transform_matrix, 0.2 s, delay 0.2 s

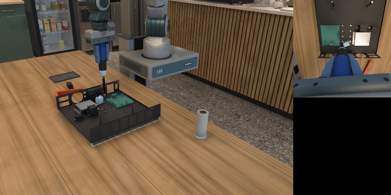R 198 -395 976, 0 -1 -100, 11 -99 1, 32. Base. Camera 1146 -868 1304, -72 54 -43, 59 81 0
matrix: 0.994 0.110 0.005 0.198 0.110 -0.994 -0.005 -0.395 0.004 0.006 -1.000 0.976; gripper: 0.032
base: 0.000 0.000 0.000

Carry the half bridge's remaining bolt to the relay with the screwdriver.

matrix: 0.994 0.110 0.005 0.192 0.110 -0.994 -0.006 -0.397 0.005 0.006 -1.000 0.971; gripper: 0.000
